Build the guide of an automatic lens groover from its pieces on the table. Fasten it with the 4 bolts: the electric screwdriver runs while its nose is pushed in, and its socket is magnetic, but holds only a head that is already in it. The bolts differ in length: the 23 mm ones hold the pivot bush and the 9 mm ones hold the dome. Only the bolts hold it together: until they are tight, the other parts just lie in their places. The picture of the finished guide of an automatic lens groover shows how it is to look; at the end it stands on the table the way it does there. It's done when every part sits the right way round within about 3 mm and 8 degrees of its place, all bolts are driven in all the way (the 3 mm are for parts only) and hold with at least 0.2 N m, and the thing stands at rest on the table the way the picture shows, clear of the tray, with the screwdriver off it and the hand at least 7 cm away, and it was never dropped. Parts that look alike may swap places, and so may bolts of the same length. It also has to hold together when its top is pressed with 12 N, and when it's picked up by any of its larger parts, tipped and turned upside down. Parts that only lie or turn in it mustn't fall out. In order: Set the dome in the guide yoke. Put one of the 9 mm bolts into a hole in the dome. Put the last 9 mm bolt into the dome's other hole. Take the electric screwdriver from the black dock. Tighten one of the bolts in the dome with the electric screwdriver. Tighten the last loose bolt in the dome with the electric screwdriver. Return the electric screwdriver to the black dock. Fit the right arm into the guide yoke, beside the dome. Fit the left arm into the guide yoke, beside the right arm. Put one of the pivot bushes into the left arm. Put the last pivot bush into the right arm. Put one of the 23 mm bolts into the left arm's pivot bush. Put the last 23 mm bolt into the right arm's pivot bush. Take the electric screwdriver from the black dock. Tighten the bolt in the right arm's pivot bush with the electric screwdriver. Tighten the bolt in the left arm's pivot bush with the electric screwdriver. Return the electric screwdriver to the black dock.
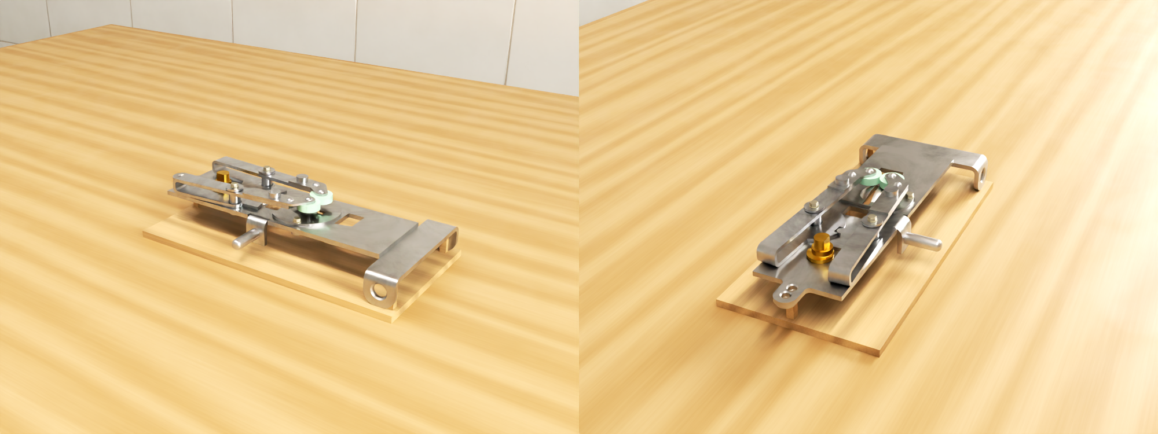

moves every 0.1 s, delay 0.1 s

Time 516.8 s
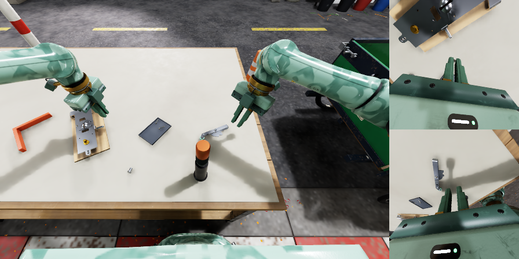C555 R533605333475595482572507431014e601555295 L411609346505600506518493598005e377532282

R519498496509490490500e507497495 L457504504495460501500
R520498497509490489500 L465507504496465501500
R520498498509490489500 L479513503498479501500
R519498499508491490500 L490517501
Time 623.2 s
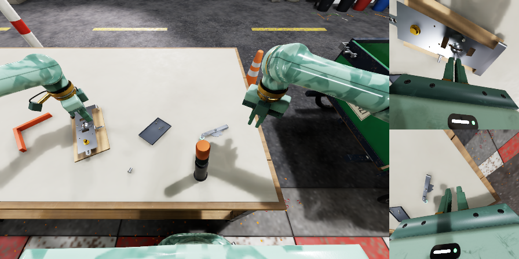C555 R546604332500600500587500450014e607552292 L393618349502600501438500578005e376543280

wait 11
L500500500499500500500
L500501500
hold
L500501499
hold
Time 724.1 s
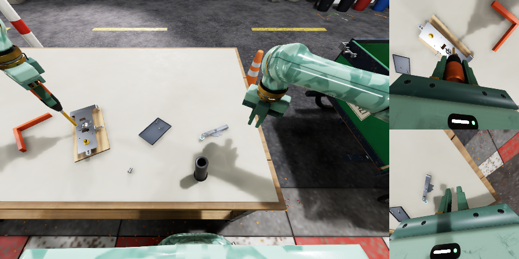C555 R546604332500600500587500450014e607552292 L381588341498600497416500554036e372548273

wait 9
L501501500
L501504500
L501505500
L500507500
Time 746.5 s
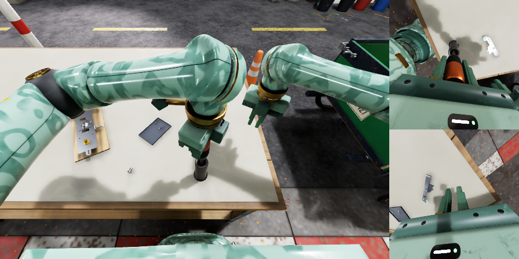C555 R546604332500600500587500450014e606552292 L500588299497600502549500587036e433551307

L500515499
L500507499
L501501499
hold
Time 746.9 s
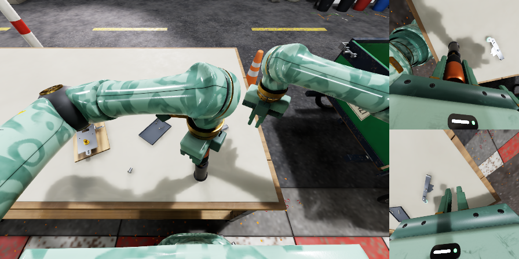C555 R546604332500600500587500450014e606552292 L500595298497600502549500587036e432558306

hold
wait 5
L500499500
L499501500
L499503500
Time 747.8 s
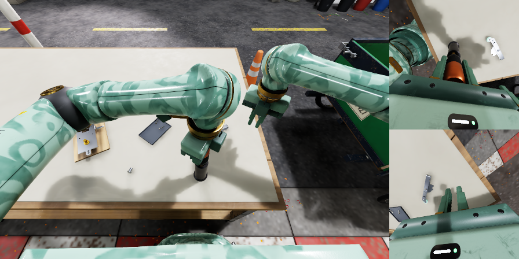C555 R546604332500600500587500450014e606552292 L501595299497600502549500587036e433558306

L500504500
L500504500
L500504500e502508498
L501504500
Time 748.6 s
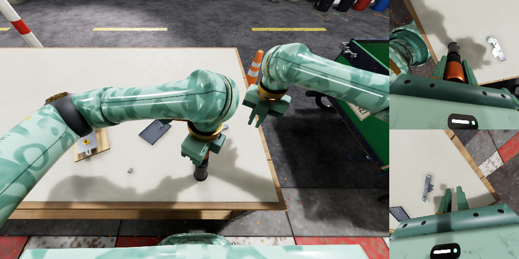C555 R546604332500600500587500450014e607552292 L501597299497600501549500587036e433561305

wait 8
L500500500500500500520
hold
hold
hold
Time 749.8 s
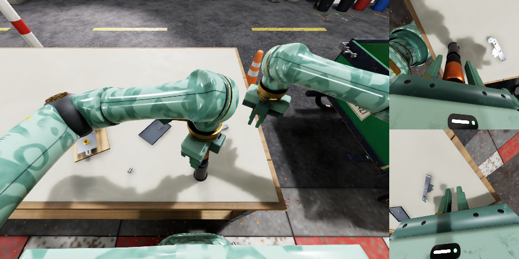C555 R546604332500600500587500450014e607552292 L501597299497600501549500587056e433562305

hold
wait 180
R497501500500495500505 L500495499
R491504501500482500500 L501483499
R486507502500471500500 L501473500
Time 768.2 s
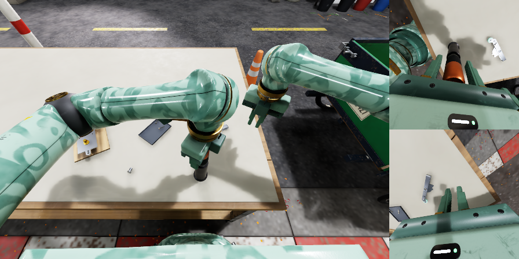C555 R545604332500600499590500456019e605553293 L501596299497600501549500587056e433558306

R484507502500467500500 L499470500
R483506503500467500500 L499470499
R483505504501467500500 L499470500
R483505504501467500505 L498473501500498500500
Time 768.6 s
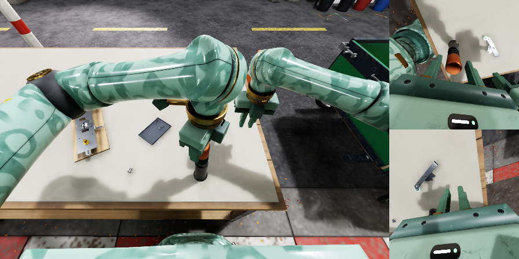C555 R539607333500600499600500497019e600556295 L501585299497600502549500587056e433549308

R482505504500467500500e482514506 L493480504500493500500
R482505504500467500500 L485491509500485500500
R483507503500467500500 L474505516500471500500
R484507503500467500500 L465516521500461500500e461506494
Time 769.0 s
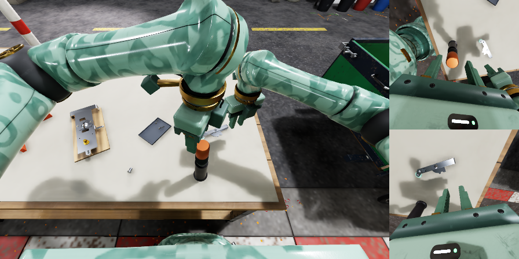C555 R532610335500600499589500545024e593561298 L497577301497600502539500592056e429540309

R484507503500467500500 L461520523501458499500
R484506503501467500504 L461519524501457499500
R484506503501467500500 L462519524500457499500
R484507504500466500500 L463519523500457500500
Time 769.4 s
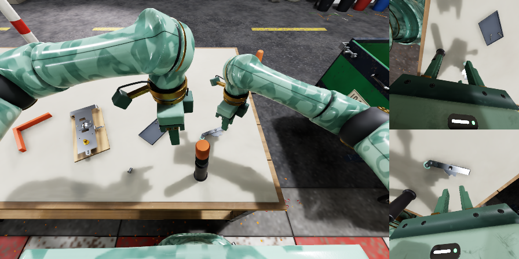C555 R525613336501600499557500582028e586566299 L482584310498600500479499598056e412543305

R484507504500466500500e481514500 L462520522501457500500
R484507503501467501500 L462520521501458500500
R484508503501467500500 L462520521501457499500
R483508503500467500505 L461519522501457499500e475510482
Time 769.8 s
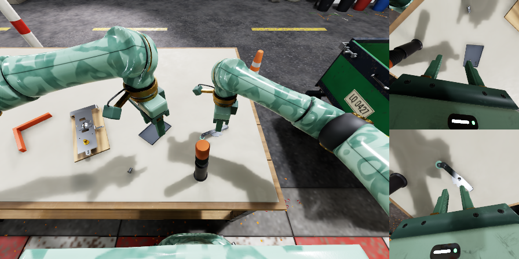C555 R517616338501600500504500600028e576572300 L463594322499600499419500559056e395546296

R483507503500467500500 L461520523501457499500
R486505502501471500500 L466518520501463500500
R492503501501481500497 L478511512500477500500
R497501501501492500500 L491505505500490500500
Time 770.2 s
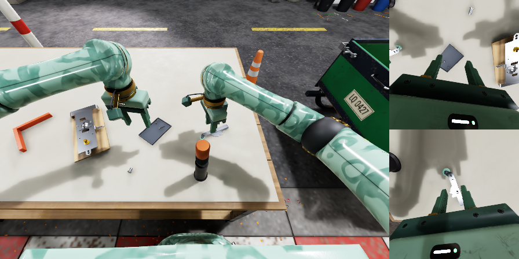C555 R511619339501600500463501593033e570574300 L450602330500600499400500509056e389549291

R499500500 L498501501
R500500499500500500500
R500500499
hold
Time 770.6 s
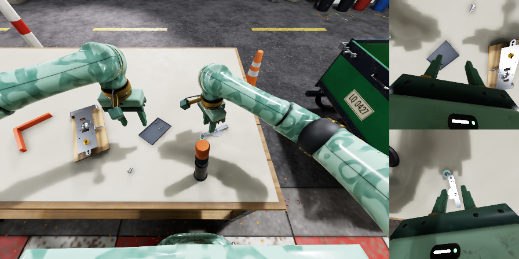C555 R510620340501600500457500590030e569575300 L447603331500600499400500500056e387549290

hold
R500499500
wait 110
R502504499500500501496
R506514499
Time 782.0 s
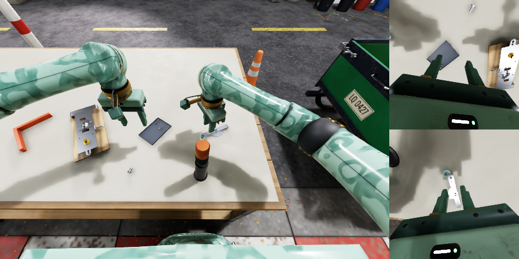C555 R511620340501600500457500590026e569575299 L447603331500600499400500500056e387549290

R508521500500500501500
R506520500
R503515499
R501508499
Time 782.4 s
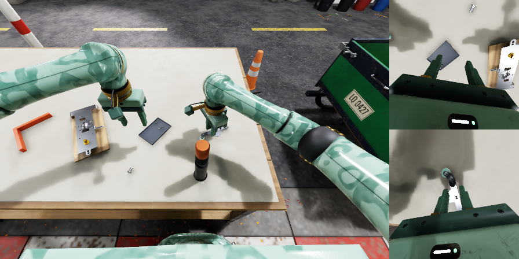C555 R513628340500600500457500590026e570579297 L447603331500600499400500500056e387549290

R500503499
R500501500
hold
hold
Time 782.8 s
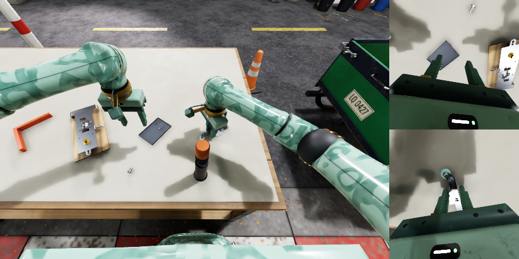C555 R513630340500600500457500590026e570580296 L447603331500600499400500500056e387549290

R500499499500500500474
hold
hold
hold
hold
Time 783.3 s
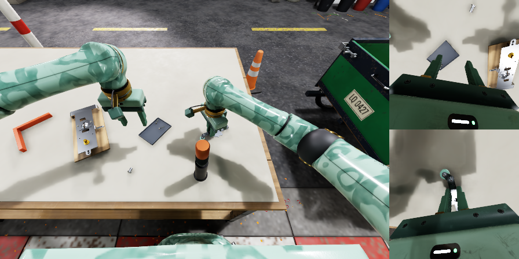C555 R513630340500600500457500590014e570580296 L447603331500600499400500500056e387549290

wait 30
R500495500
R502483501
R507473501e508490506
R518469501
R529470501
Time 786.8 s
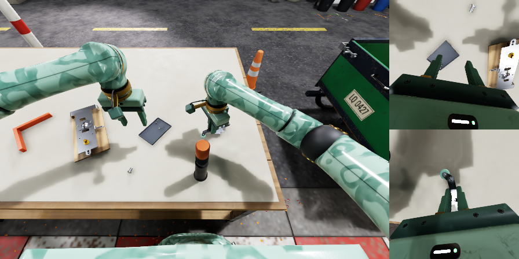C555 R514623340500600500457500590014e572577297 L447603331500600499400500500056e387549290

R537471501 L500499500
R540472500
R542472499
R542473497
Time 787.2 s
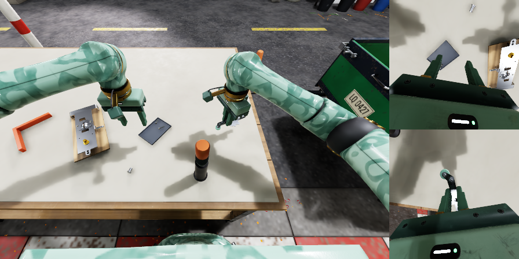C555 R531609341500600501457499590014e589568297 L447603331500600499400500500056e387549290

R542473496
R542474496e530484488
R542473498
R536477499
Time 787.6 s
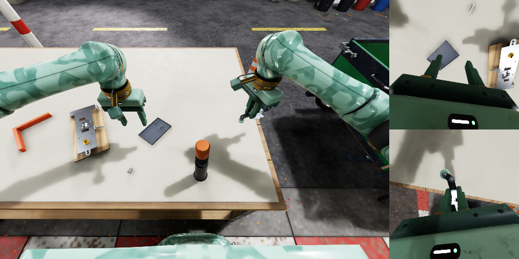C555 R546600339500600501457499590014e599562293 L447603331500600499400500500056e387549290

R522486500
R510494500
hold
R501499500
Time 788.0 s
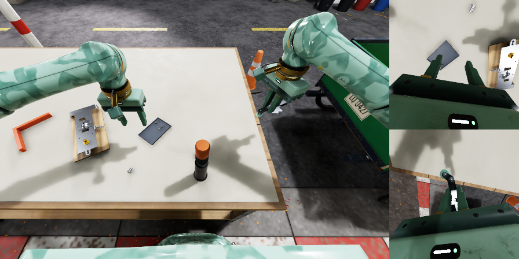C555 R557593339500600500457500590014e606557290 L447603331500600499400500500056e387549290

hold
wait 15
B500501500
B500505500
B500510500
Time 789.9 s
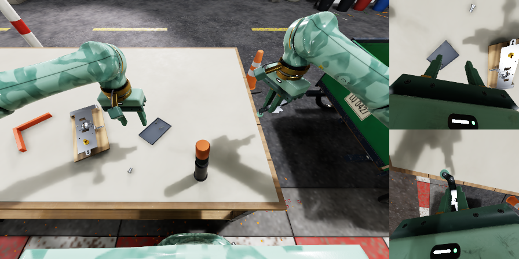C555 R557593340500600500457500590014e606557290 L447603331500600499400500500056e387549290

B500515500
B500520500
B500526499
B500531499
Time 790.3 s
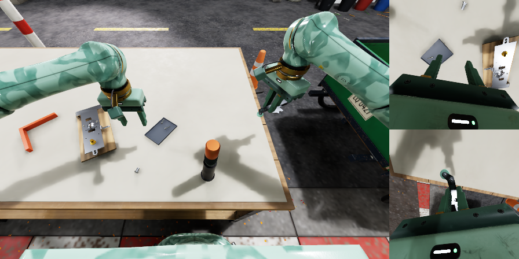C555 R557593340500600500457500590014e607557290 L447603331500600499400500500056e388549290

B500536500
B500540500
B500544499
B501549499
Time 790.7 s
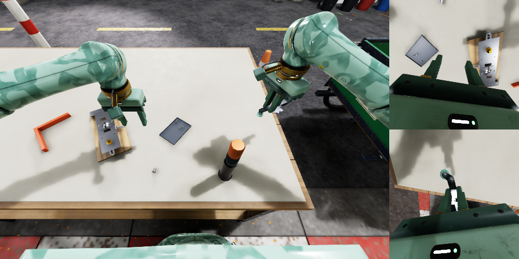C555 R557593340500600500457500590014e608557290 L447603331500600499400500500056e389549290

B501552500
B500555499
B500559499
B500563499
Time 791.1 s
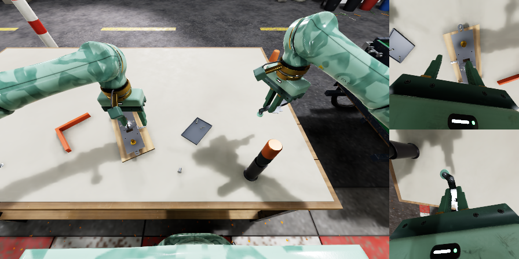C555 R557593340500600500457500590014e609557290 L447603331500600499400500500056e390549290

B500563500
B500566499
B501567499
B501569499
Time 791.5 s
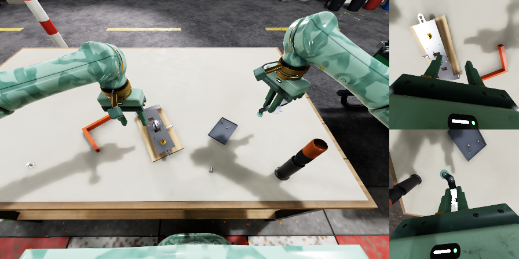C555 R557593340500600500457500590014e606557290 L447603331500600499400500500056e387549290

B500570499
B500570499
B500569500
B500568500
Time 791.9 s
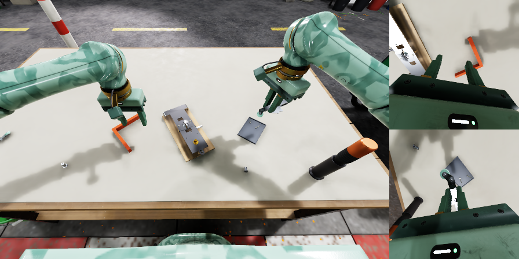C555 R557593340500600500457500590014e610557290 L447603331500600499400500500056e391549290

B501567499
B501567499
B500565499
B500562499
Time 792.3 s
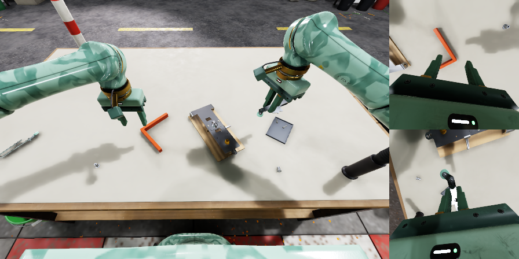C555 R557593339500600500457500590014e606557290 L447603331500600499400500500056e388549290

B500560499
B500558499
B500554500
B501549500
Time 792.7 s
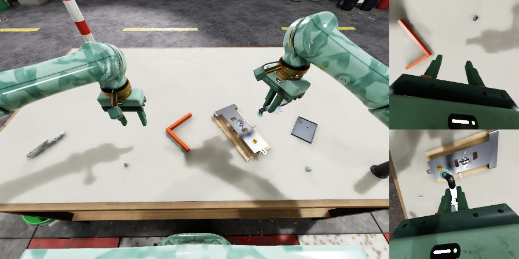C555 R557593340500600500457500590014e607557290 L447603331500600499400500500056e388549290

B501545499
B500541499
B500537500
B500533500
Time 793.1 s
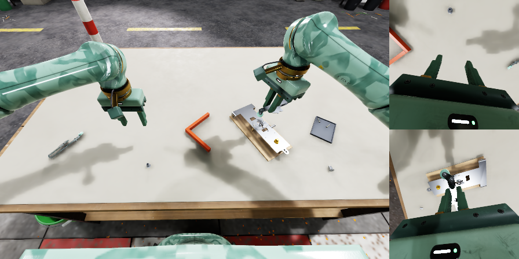C555 R557593340500600500457500590014e608557290 L447603331500600499400500500056e389549290

B500528499
B500522499
B500517500
B500511500
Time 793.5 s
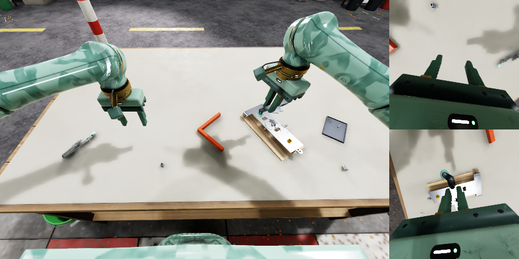C555 R557593340500600500457500590014e607557290 L447603331500600499400500500056e388549290

B500506500
hold
hold
hold
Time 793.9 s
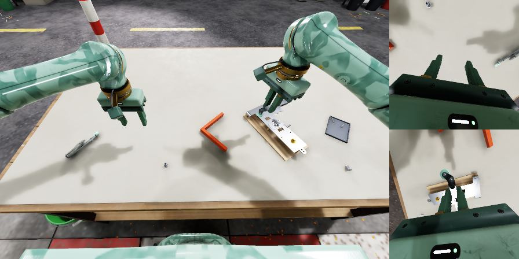C555 R557593340500600500457500590014e606557290 L447603331500600499400500500056e387549290

hold
hold
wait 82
R509503500500513500500
R523509501500532500500
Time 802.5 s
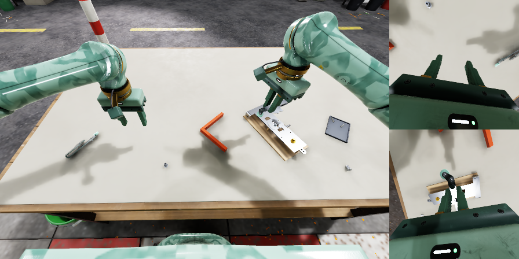C555 R557593340500600500459500591014e606557290 L447603331500600499400500500056e387549290

R533514501500545500500
R534516501500548500500
R532517501500548500500e514502484
R533517501500549499500
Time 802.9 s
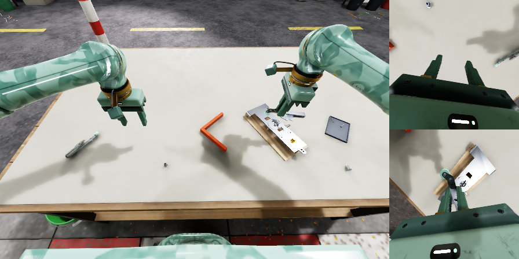C555 R570600340500600500523500597014e613556284 L447603331500600499400500500056e387549290

R532517501500548499500
R528517500500547500500
R521519500501535500500
R512521499500515500500
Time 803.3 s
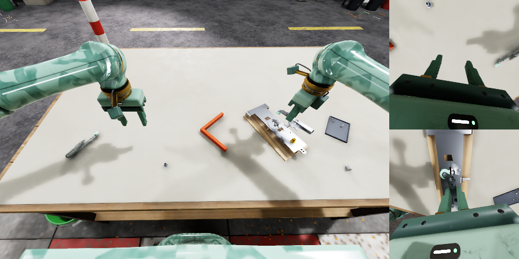C555 R584609341500600500583500556014e618557277 L447603331500600499400500500056e387549290

R505517499500503500500
R501510499
R500503499
R499500499
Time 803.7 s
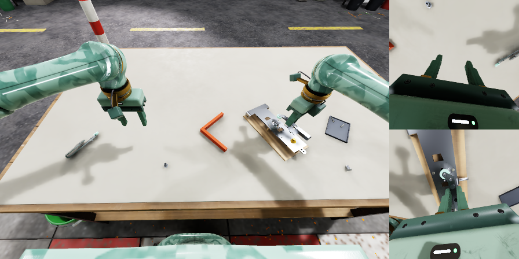C555 R585614341500600500584500554014e618559276 L447603331500600499400500500056e387549290

hold
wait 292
R500501499
R501503499500501500500
R502505500
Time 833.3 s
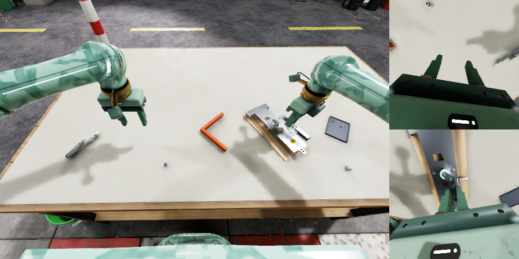C555 R585615341500600500584500554014e618560276 L447603331500600499400500500056e387549290

R502505500
R501504500501500500500
R501502499
R500502499
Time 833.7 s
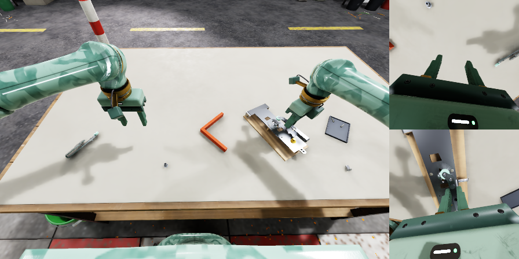C555 R586617341500600501585500553014e618560276 L447603331500600499400500500056e387549290

R500503499
R500504500
R501504500
R500504500
